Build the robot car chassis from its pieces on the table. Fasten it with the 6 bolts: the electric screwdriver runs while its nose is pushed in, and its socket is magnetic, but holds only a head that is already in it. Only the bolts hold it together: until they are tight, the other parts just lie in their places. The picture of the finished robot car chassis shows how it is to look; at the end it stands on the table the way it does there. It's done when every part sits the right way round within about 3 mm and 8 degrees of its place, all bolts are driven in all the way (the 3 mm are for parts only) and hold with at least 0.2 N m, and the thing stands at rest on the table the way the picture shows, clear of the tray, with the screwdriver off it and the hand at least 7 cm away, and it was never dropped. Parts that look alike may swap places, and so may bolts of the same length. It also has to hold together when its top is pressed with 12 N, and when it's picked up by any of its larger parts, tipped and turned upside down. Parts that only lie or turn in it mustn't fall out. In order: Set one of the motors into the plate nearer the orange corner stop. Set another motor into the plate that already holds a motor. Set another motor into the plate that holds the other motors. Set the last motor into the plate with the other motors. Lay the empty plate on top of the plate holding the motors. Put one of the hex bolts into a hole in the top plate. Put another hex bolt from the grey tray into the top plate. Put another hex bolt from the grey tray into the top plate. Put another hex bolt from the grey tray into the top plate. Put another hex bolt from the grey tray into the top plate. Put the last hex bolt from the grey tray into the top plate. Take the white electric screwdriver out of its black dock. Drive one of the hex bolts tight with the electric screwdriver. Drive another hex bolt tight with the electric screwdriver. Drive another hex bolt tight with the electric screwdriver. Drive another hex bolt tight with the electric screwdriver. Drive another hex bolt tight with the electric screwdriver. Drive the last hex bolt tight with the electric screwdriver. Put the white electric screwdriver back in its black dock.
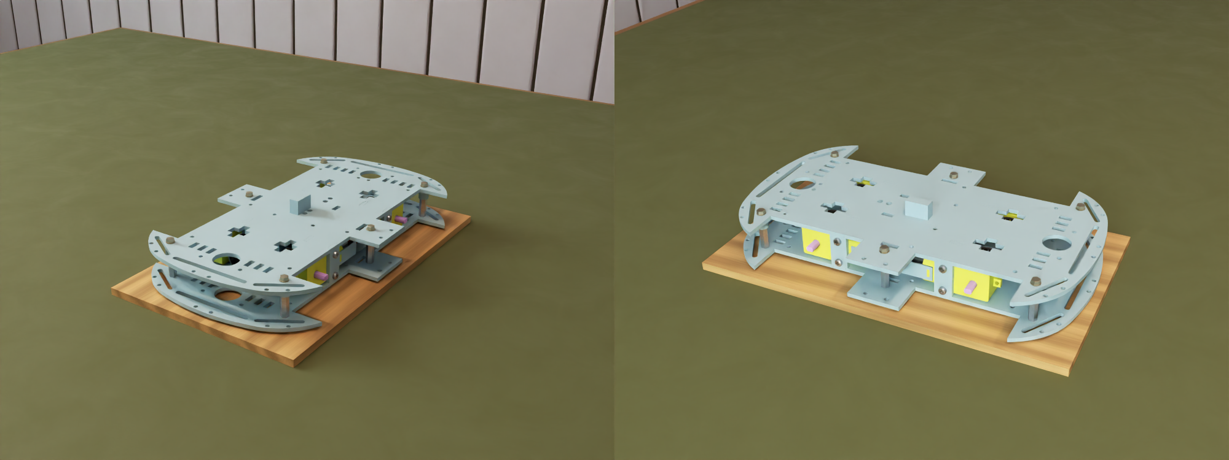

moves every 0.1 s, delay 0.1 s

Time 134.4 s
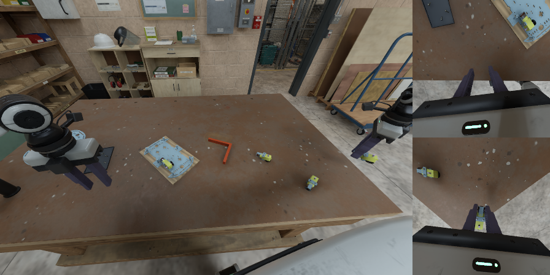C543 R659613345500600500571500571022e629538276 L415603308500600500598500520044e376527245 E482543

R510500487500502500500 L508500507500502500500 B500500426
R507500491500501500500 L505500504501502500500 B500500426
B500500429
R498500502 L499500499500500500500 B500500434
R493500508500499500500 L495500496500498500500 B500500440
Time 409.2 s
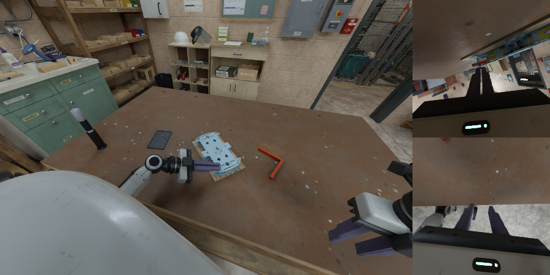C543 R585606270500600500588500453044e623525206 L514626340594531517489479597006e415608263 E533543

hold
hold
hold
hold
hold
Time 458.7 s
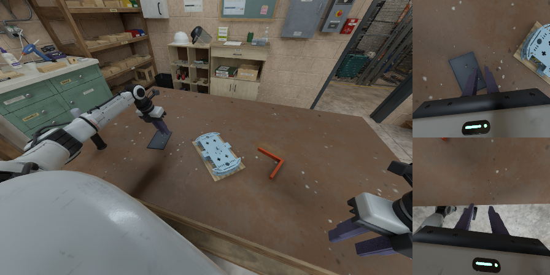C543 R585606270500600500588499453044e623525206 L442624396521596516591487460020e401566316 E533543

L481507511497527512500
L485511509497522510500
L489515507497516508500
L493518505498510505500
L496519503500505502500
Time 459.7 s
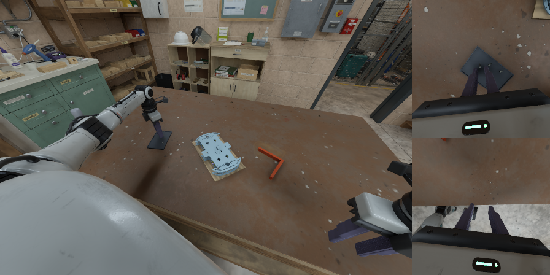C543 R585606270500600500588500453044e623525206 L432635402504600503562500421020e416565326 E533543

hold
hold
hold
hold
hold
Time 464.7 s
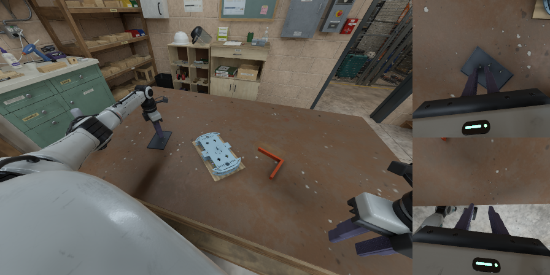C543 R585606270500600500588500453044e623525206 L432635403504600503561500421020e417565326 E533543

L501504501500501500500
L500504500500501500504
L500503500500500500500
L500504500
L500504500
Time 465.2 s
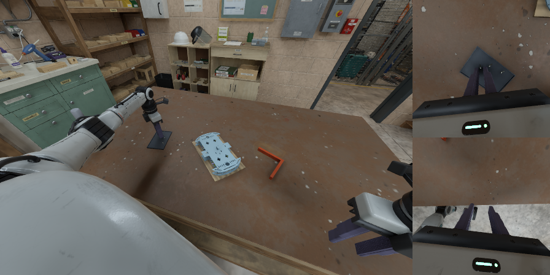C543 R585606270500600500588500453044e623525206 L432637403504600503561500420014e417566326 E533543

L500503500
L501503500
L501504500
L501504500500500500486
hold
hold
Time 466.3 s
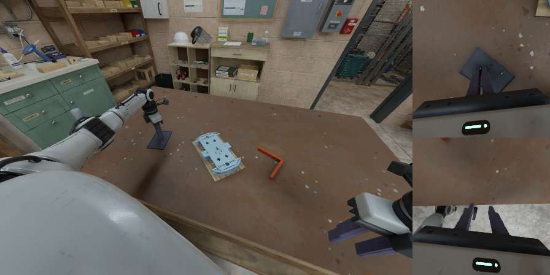C543 R585606270500600500588500453044e623525207 L432638403504600503561500420006e418566326 E533543

hold
hold
hold
Le506509499
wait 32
L500503500
L501494499500499500500
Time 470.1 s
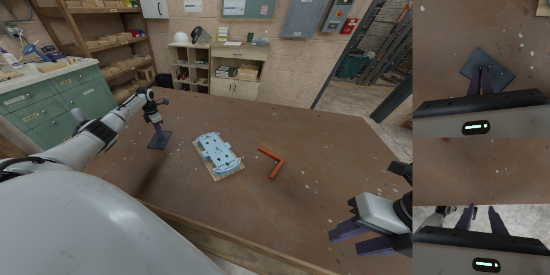C543 R585606270500600500588500453044e623525207 L432638403504600503561500420006e419568326 E533543

L503484499500497499500
L510476499500489495500
L520474498501479490500
L526482498500474488500
L529490499499473487500
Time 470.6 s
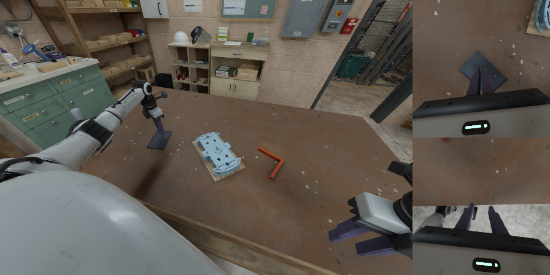C543 R585606270500600500588500453044e623525206 L438628402513599507577494436006e415568324 E533543

L530494500498473486500
L530495500497474485500
L530495499496474485500
L529495499495474485500
L529495499494474484500
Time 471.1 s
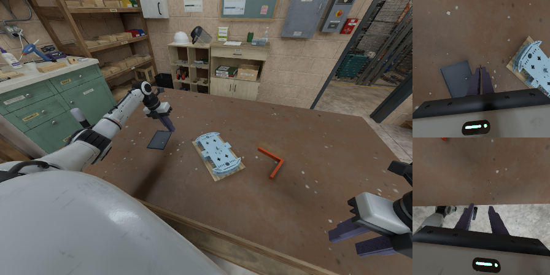C543 R585606270500600500588500453044e623525206 L453624402532594513593471478006e415574321 E533543

L529495498493475484500
L529495498491476484500
L528495498490476483500
L528495498489477483500
L528495499489478483500
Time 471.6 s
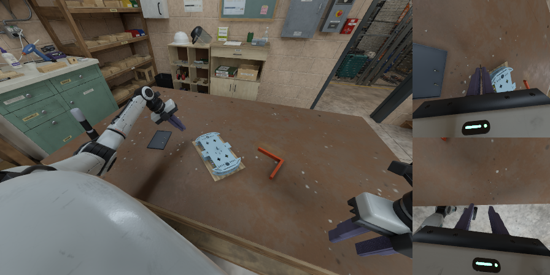C543 R585606270500600500588500453044e623525206 L469622401552583520579445528006e417582316 E533543

L528494499488478482500
L528494499487479482500
L528494499486480482500
L528494500485481481500
L528495499484482481500
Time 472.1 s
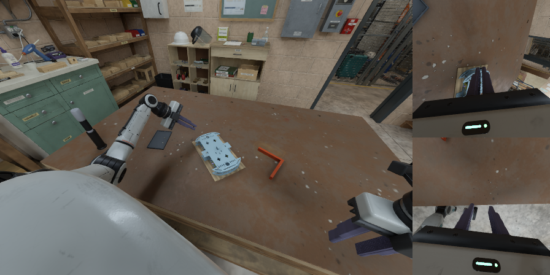C543 R585606270500600500588500453044e623525206 L486618400570567527533437571006e426593310 E533543

L528495499483483481500
L528494498483484481500
L527494498482486480500
L527495498482487480500
L527496498481488481500
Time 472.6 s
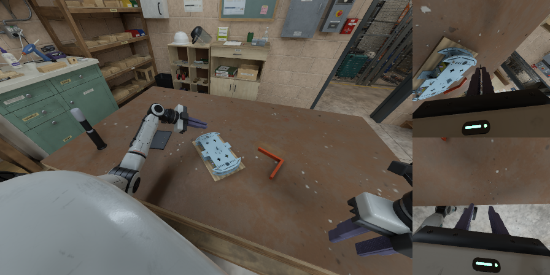C543 R585606270500600500588500453044e623525206 L502615399583547531488462592006e438599305 E533543

L524501498483490483500
L519505499486492486500
L513511500490494489500
L508514500493496493500
L505516499496498496500
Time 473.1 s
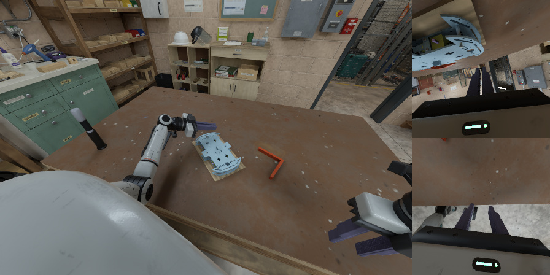C543 R585606270500600500588500453044e623525206 L512618398589532533467495594006e446603301 E533543

L502514500498499498500
L501509500
hold
hold
hold
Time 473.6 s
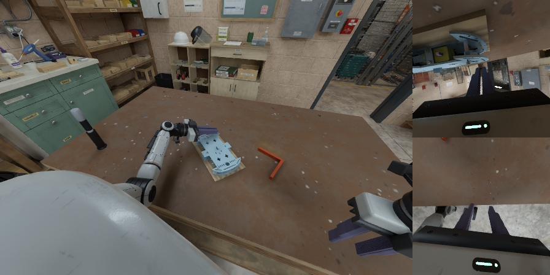C543 R585606270500600500588500453044e623525206 L514622398589531534465498594006e447603301 E533543

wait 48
L500501500
L500504501
L500505501
L500503500
L500501500
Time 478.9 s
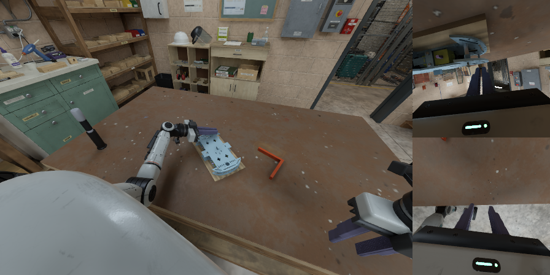C543 R585606270500600500588500453044e623525206 L513624399589531534465498594006e447603301 E533543

L501501500
L501501501
L500502501
L499502501
L498503501
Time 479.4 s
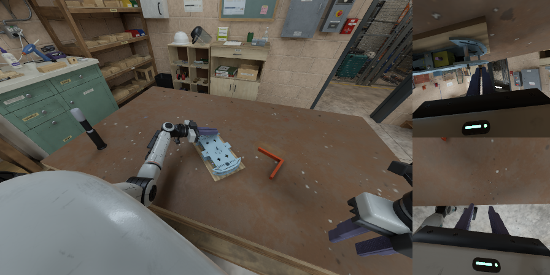C543 R585606270500600500588500453044e623525206 L514624399589531533465498594006e448602302 E533543

L498503500
L499501498
hold
L501501498
L501502499
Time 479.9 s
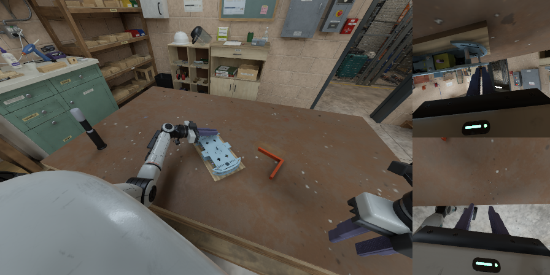C543 R585606270500600500588500453044e623525206 L514625398589530534465498594006e447603301 E533543

L501502500
L501501502
L499501502
L498501502
L497502501
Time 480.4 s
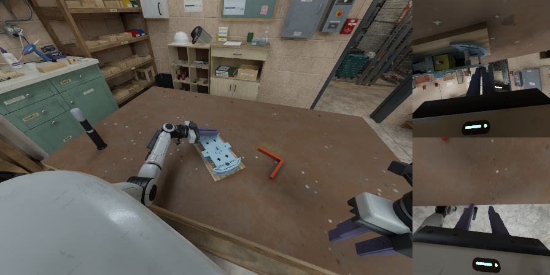C543 R585606270500600500588500453044e623525206 L514626399589531533466498594006e448602302 E533543

L497502500
L498502498
hold
L500503499
L501503500
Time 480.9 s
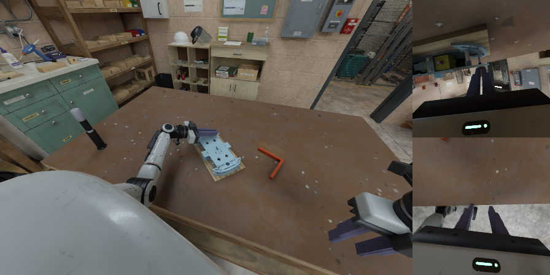C543 R585606270500600500588500453044e623525206 L513626399589530534465498594006e447603301 E533543

hold
hold
hold
hold
hold
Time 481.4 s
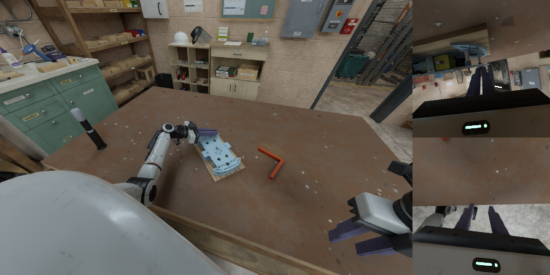C543 R585606270500600500588500453044e623525207 L514626399589530534465498594006e448603301 E533543

hold
hold
hold
hold
hold
hold
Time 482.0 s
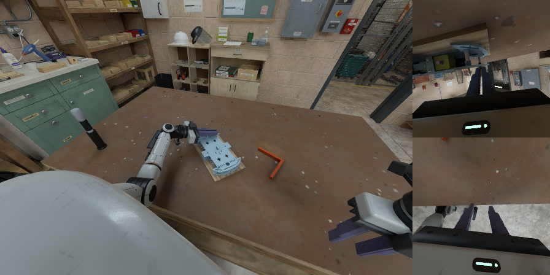C543 R585606270500600500588500453044e623525207 L514626399589530534465498594006e448603301 E533543

hold
hold
hold
hold
hold
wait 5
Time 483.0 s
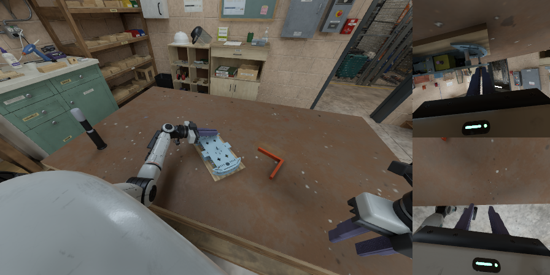C543 R585606270500600500588500453044e623525207 L514626399589530534465498594006e448603301 E533543

hold
hold
hold
hold
hold
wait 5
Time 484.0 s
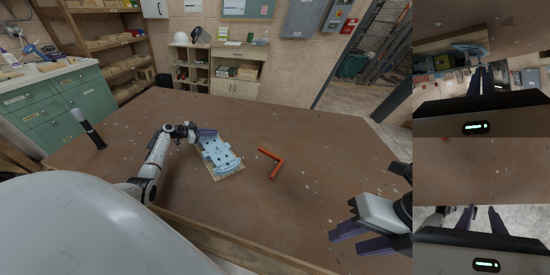C543 R585606270500600500588500453044e623525207 L514626399589530534465498594006e448603301 E533543

hold
hold
hold
hold
hold
hold
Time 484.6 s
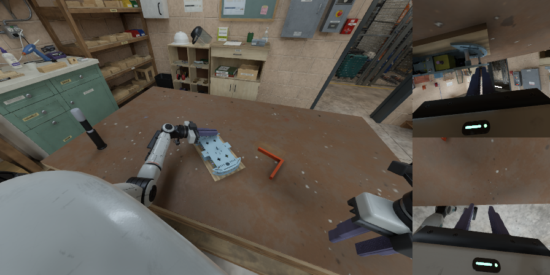C543 R585606270500600500588500453044e623525207 L514626399589530534465498594006e448603301 E533543

hold
hold
hold
hold
hold
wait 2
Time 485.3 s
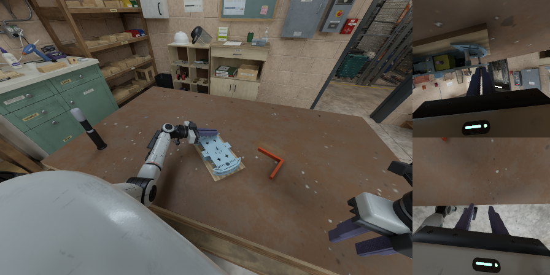C543 R585606270500600500588500453044e623525207 L514626399589530534465498594006e448603301 E533543

hold
hold
hold
hold
hold
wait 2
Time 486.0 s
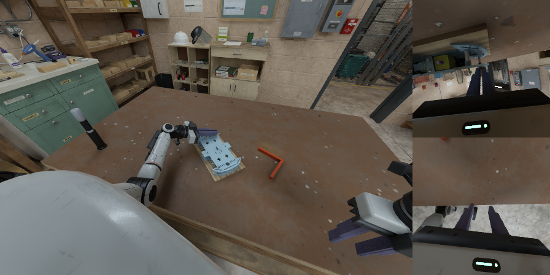C543 R585606270500600500588500453044e623525207 L514626399589530534465498594006e448603301 E533543

hold
hold
hold
hold
hold
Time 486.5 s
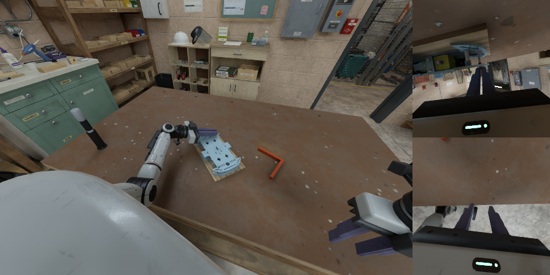C543 R585606270500600500588500453044e623525207 L514626399589530534465498594006e448603301 E533543

hold
hold
hold
hold
hold
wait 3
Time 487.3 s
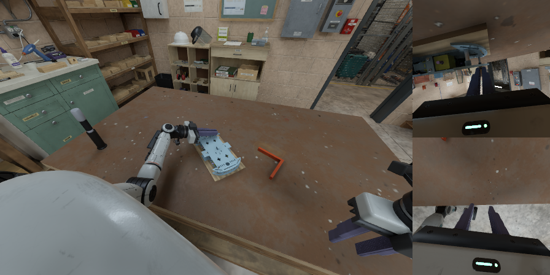C543 R585606270500600500588500453044e623525207 L514626399589530534465498594006e448603301 E533543

hold
hold
hold
hold
hold
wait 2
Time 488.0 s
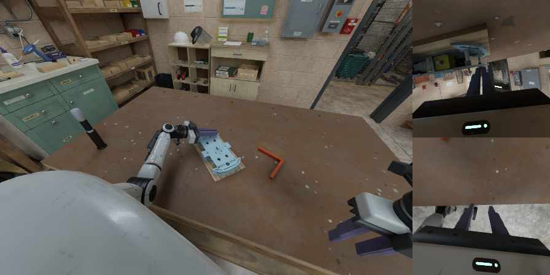C543 R585606270500600500588500453044e623525207 L514626399589530534465498594006e448603301 E533543

hold
hold
hold
hold
hold
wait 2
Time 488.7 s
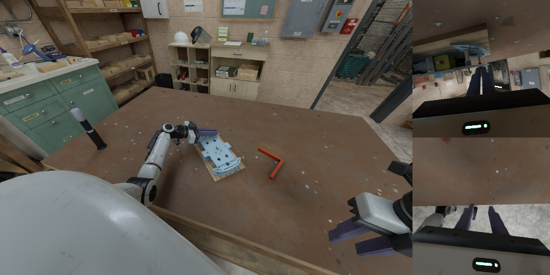C543 R585606270500600500588500453044e623525207 L514626399589530534465498594006e448603301 E533543

hold
hold
hold
hold
hold
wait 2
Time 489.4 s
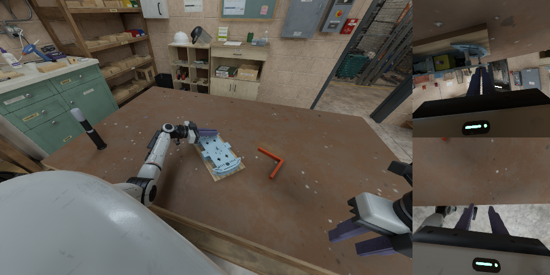C543 R585606270500600500588500453044e623525207 L514626399589530534465498594006e448603301 E533543

hold
hold
hold
hold
L500503500499500501514
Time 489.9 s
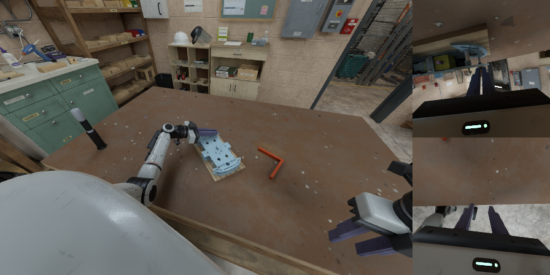C543 R585606270500600500588500453044e623525207 L514626399589530534465498594006e448603301 E533543

L500503500499500501508
hold
hold
L499495499
L495485499501501501500
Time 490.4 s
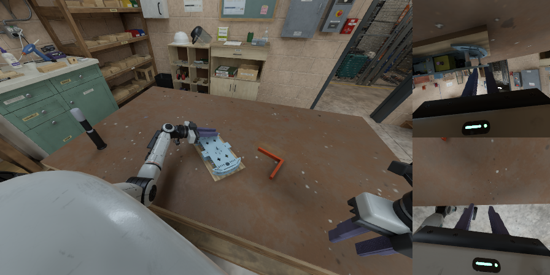C543 R585606270500600500588500453044e623525206 L513626399589531533465499594016e447603301 E533543

L489478499505502504506
L483478497512505509500
L480484497518509514500
L481493497522512517500
L482499497523513517500
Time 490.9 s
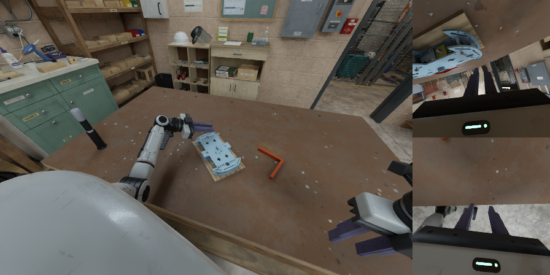C543 R585606270500600500588500453044e623525206 L505616397586539532477473594020e439602302 E533543

L482502498523514517500
L482503498522515518500
L482503498521516518500
L482503499521517517500
L482503499521518517500
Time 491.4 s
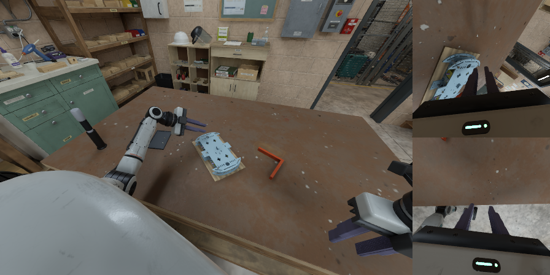C543 R585606270500600500588500453044e623525206 L495618396579554529518435574020e429598305 E533543

L482503498520519517500
L481503497519519516500
L481503498519520516500
L481504498519521516500
L481504498518522516500
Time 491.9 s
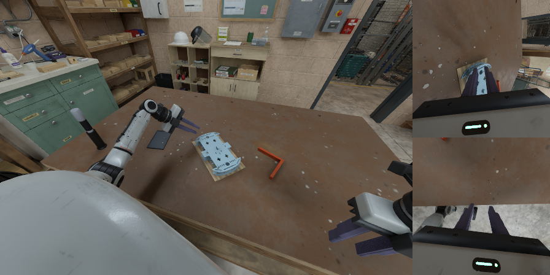C543 R585606270500600500588500453044e623525206 L485619395569568525561427530020e420592308 E533543

L481503498516523516500
L481502499516524515500
L481503498515524514500
L482503497514525514500
L482502498514526514500
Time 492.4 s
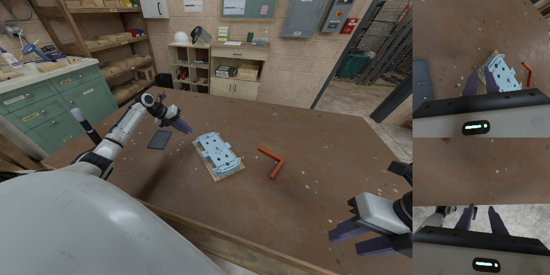C543 R585606270500600500588500453044e623525206 L474621394557580519581447476020e413584312 E533543

L481502499513526514500
L480503498512526514500
L481503498511527513500
L481503498510528513500
L481503498510529512500
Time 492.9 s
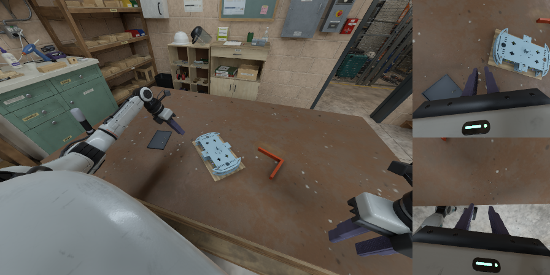C543 R585606270500600500588500453044e623525206 L465622393545588513569476431020e410579315 E533543

L480503497509529512500
L481503497507529511500
L481502498506529511500
L481501498506530511500
L480501498505530510500
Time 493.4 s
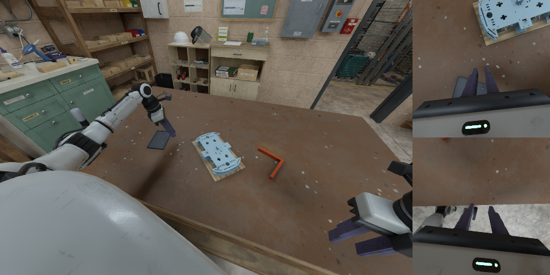C543 R585606270500600500588500453044e623525206 L453624392528596506517501401020e408571318 E533543

L480501498504531510500
L480502498503531510500
L480503498502531509500
L480506498501530508500
L483510498500527507500
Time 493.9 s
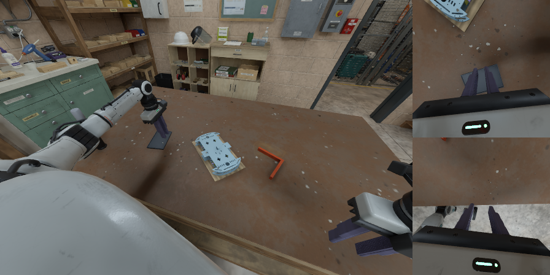C543 R585606270500600500588500453044e623525206 L442625391512599500458505409020e408567321 E533543

L487515498499522506500
L491518499499515504500
L495519500500508502500
L499515500
L500507500500501500500
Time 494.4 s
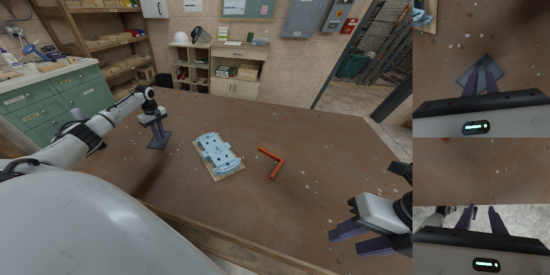C543 R585606270500600500588500453044e623525206 L436634390504600496432500426020e410568321 E533543

hold
hold
L500500500
hold
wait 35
L500500500500501500492
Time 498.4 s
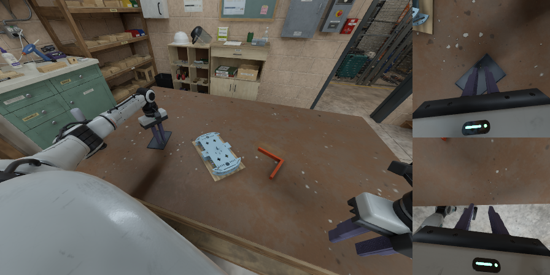C543 R585606270500600500588500453044e623525206 L436635390504600496432500427020e410568321 E533543

L500501500500503500500
L501502501500505500500
L501504501
L500504500
L500504499
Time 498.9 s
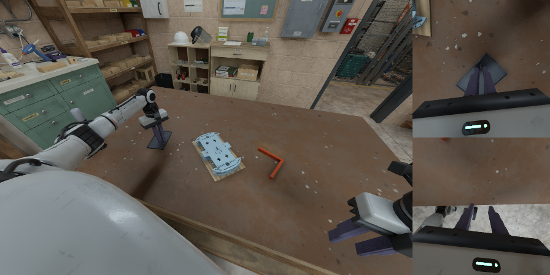C543 R585606270500600500588500453044e623525206 L437636390504600496428500430012e410569321 E533543

L500504500
hold
L501501500
L501501500
L500502500
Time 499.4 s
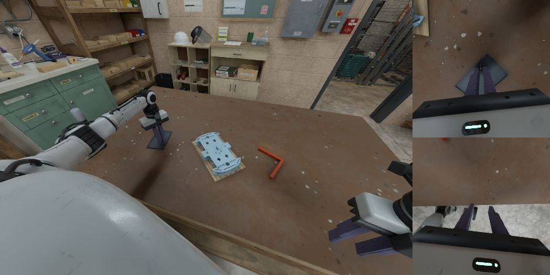C543 R585606270500600500588500453044e623525206 L437637390504600496428500430012e411569321 E533543

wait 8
L500501500500500500488
hold
hold
hold
hold
hold
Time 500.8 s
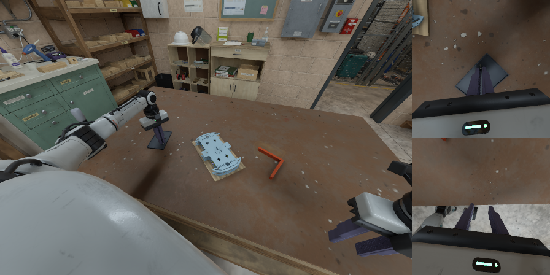C543 R585606270500600500588500453044e623525206 L437638390504600496428500430006e411569321 E533543

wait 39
L500497499
L501487499500501500500
L507476497502504498500
L520471493505509494500
L533475489508515491500
L542486486511520489500
